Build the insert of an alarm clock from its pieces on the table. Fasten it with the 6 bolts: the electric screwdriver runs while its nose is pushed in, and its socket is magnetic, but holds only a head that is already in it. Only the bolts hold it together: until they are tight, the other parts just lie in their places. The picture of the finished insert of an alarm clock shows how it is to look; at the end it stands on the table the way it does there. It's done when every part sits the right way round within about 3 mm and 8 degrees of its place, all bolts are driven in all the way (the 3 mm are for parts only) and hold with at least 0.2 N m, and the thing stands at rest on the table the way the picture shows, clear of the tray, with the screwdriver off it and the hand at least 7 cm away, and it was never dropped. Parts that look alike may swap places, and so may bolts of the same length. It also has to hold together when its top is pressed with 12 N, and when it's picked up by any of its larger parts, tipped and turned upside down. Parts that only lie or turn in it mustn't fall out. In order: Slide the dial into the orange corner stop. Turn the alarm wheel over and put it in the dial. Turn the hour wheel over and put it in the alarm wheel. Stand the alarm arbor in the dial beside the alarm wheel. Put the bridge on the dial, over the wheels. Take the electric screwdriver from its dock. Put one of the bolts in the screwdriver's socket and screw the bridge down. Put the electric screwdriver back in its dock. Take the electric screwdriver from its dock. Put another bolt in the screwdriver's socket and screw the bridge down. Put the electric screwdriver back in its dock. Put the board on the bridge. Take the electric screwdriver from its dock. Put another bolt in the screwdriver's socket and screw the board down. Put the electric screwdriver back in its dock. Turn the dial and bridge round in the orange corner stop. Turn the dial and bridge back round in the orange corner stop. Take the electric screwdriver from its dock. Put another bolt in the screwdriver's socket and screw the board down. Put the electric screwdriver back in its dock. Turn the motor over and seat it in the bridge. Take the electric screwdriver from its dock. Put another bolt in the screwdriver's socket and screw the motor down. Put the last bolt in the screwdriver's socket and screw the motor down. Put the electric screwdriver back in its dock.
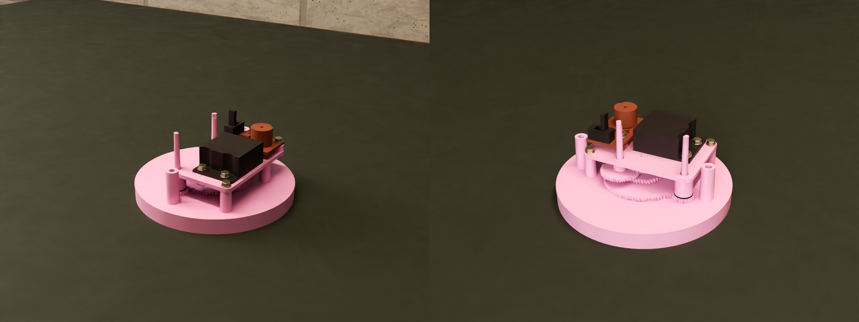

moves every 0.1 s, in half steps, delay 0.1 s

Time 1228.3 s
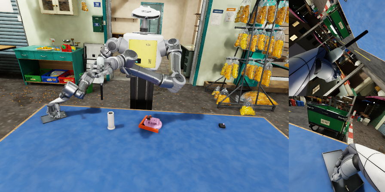C526 R354653477502595468401505511000t518540622i519562624m507546580r489543571e378620577 L448555418491506401599486490000t518453633i518440634m506456582r490460577e552584489

Lt500497499
Ri499503502 Lt500497499
Lt500497499
Lt500497499
Lt500497499
Lt500497499
Lt500497499
Lt500497499
Lt500497499
Lt500497499
Lt500497499
Lt500497499
Lt500497499
Lt500497499
Lt500497499
Ri499504502 Lt500497499
Ri499502501 Lt500497499
Rt500502500i500499500 Lt500497499
Rt501504498i501496498m500501498r500501498 Lt500497499
Rt500505498i501495498m500500496r500500497 Lt500497499
R502502501t500505498i501495498r500500497 Lt500497499
Rt500503499m500500497r500500497 Lt500497499
Rt500502500m500500497r500500497 Lt500497499
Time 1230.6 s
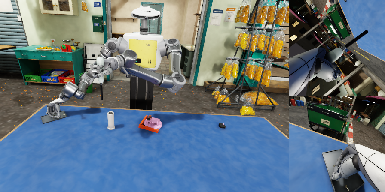C526 R354654477502595468401505511000t519544621i520558622m507547576r489543569e378620577 L447555418491506401599486490000t518453633i518440634m506456582r490460577e552584489

Rt500502500i500498500m500500497r500500497 Lt500497499
Rt500502500m500500497r500500497 Lt500497499
Rt500503499i500497499m500500497r500501497 Lt500497499
Rt500503499m500500497r500501497 Lt500497499
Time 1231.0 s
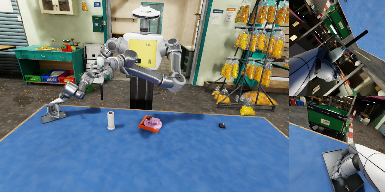C526 R354654477502595468401505511000t519544621i520557622m507547573r489544565e378620577 L448555418491506401599486490000t518453633i518440634m506456582r490460577e552584489

Rt500503499m500500497r500501497 Lt500497499
Rt500503499m500501498r500501498 Lt500497499
Rt500503499m500501498 Lt500497499
Rt500503499m500502499r500502499 Lt500497499
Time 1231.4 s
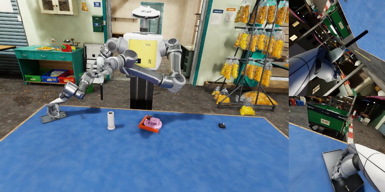C526 R354654477502595468401505511000t519544621i520557622m507548569r489545561e378620577 L448555418491506401599486490000t518453633i518440634m506456582r490460577e552584489

Rt500503499 Lt500497499
Rt500503499 Lt500497499
Rt500503499 Lt500497499
R502498501t500503499 Lt500497499
Rt500503499 Lt500497499
R502496501t500503499 Lt500497499
Rt500503499 Lt500497499
R504494501t500503499 Lt500497499
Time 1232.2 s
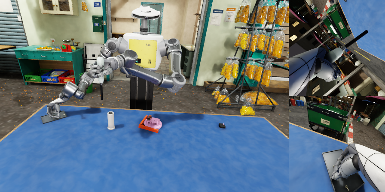C526 R354654477502595468401505511000t519544621i520557622m507549568r489547560e378620577 L447555418491506401599486490000t518453633i518440634m506456582r490460577e552584489

Rt500503499 Lt500497499
R502494501t500504499 Lt500497499
R500494503t500504499 Lt500497499
Rt500504499 Lt500497499
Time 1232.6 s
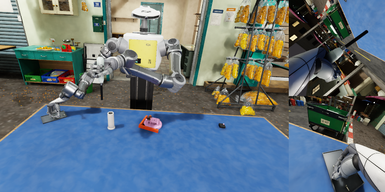C526 R354653477502595468401505511000t519545621i520557622m507549568r489547560e379620577 L448555418491506401599486490000t518453633i518440634m506456582r490460577e552584489

Rt500504499i501496499 Lt500497499
Rt500504499 Lt500497499
Rt500504498 Lt500497499
Rt500504498i500495498 Lt500497499
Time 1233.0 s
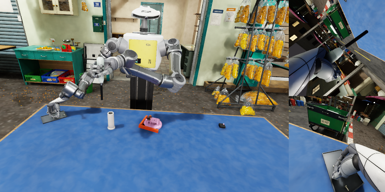C526 R354653477502595468401505511000t519545622i520557623m507549568r489547560e378620577 L448555418491506401599486490000t518453633i518440634m506456582r490460577e552584489

Rt500504498 Lt500497499
Rt500505498 Lt500497499
Rt500505498i501496498 Lt500497499
Rt500505498 Lt500497499
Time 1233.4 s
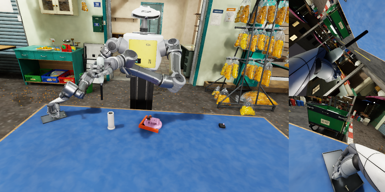C526 R354653477502595468401505511000t519544622i520556623m507549568r489547560e378620577 L448555418491506401599486490000t518453633i518440634m506456582r490460577e552584489

Rt500505498 Lt500497499
Rt500505498 Lt500497499
Rt500505498 Lt500497499
Rt500505498 Lt500497499
Rt500505498 Lt500497499
Rt500505498 Lt500497499
Rt500505498 Lt500497499
Rt500505498 Lt500497499
Rt500505498 Lt500497499
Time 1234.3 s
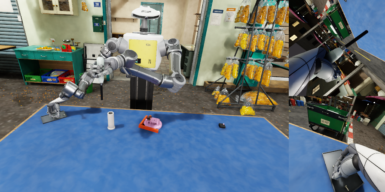C526 R354653477502595468401505511000t519545622i520556623m507549568r489547560e378620577 L448555418491506401599486490000t518453633i518440634m506456582r490460577e552584489

Rt500505498 Lt500497499
Rt500505498 Lt500497499
Rt500505498 Lt500497499
Rt500505498 Lt500497499
Rt500505498 Lt500497499
Rt500505498 Lt500497499
Rt500505498 Lt500497499
Rt500505498 Lt500497499
Rt500505498 Lt500497499
Rt500505498 Lt500497499
Rt500505498 Lt500497499
Rt500505498 Lt500497499
Rt500505498 Lt500497499
Rt500505498 Lt500497499
Rt500505498 Lt500497499
Rt500505498 Lt500497499
Rt500505498 Lt500497499
Rt500505498 Lt500497499
Rt500505498 Lt500497499
Rt500505498 Lt500497499
R502494501t500505498 Lt500497499
R504490501 Lt500497499
R510484500498498499500 Lt500497499
R516480499496494495500 Lt500497499
R526478494492490490500 Lt500497499
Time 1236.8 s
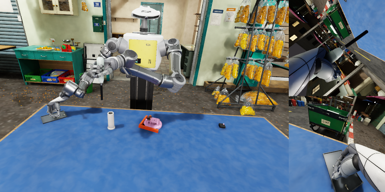C526 R355651476503594467401506509000t519545622i520556623m507549568r489547560e378620577 L448555418491506401599486490000t518453633i518440634m506456582r490460577e552584489

R540478484487484484500e500500507 Lt500497499
R549476478482478480500 Lt500497499
R549472478480476479500 Lt500497499
R552472478480476479500 Lt500497499
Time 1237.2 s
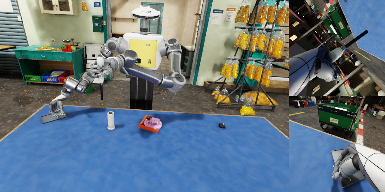C526 R364646472519589459402519495000t519545622i520556623m507549568r489547560e378620579 L448555418491506401599486490000t518453633i518440634m506456582r490460577e552584489

R556472476479476478500 Lt500497499
R556474476479474478500e502502511 Lt500497499
R554474479479474478500 Lt500497499
R553474481479476478500 Lt500497499
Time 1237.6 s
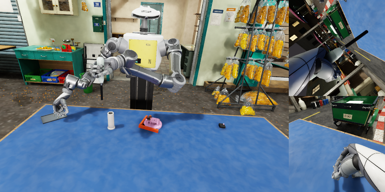C526 R376641466541578453409532474000t519545622i520556623m507549568r489547560e380621581 L448555418491506401599486490000t518453633i518440634m506456582r490460577e552584489

R553476481479476478500 Lt500497499
R550476477479476478500 Lt500497499
R549476476479476478500 Lt500497499
R549476476479474478500e493496495 Lt500497499
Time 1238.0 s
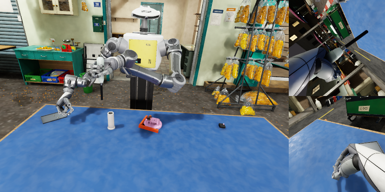C526 R388635461561563451421540453000t519545622i520556623m507549568r489547560e381622583 L448555418491506401599486490000t518453633i518440634m506456582r490460577e552584489

R552476475479474478500 Lt500497499
R554476475479476478500 Lt500497499
R554478475479476478500 Lt500497499
R553480476479476478500t500505498 Lt500497499
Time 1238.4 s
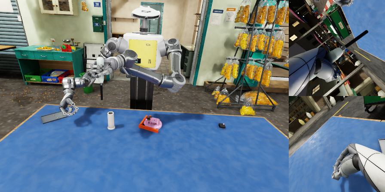C526 R400630455578544456439543433000t519545622i520556623m507549568r489547560e380621581 L447555418491506401599486490000t518453633i518440634m506456582r490460577e552584489

R553480476479476478500t500505498 Lt500497499
R554480475480476476500t500505498 Lt500497499
R554478475480474476500t500505498 Lt500497499
R556476473479474478500t500505498 Lt500497499
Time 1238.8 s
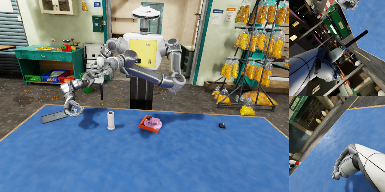C526 R412626450591524467460540418000t519545622i520556623m507549568r489547560e380621577 L448555418491506401599486490000t518453633i518440634m506456582r490460577e552584489

R557478471480476479500t500505498 Lt500497499
R561480469480476479500t500505498 Lt500497499
R561480469480476479500t500505498 Lt500497499
R559482471479476478500t500505498 Lt500497499
